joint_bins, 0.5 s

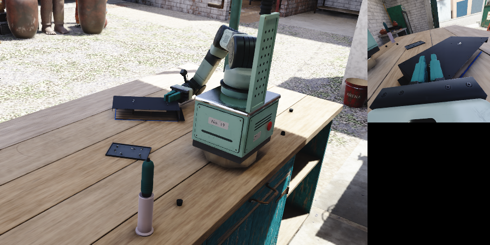R joints 52 90 20 68 35 95 30, 407 -155 832, 0 100 -2, 100 0 -2, 13. Camera -594 1245 1478, 50 -77 -40, -82 -57 8

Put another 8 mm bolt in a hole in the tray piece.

126 115 132 140 120 126 132 114
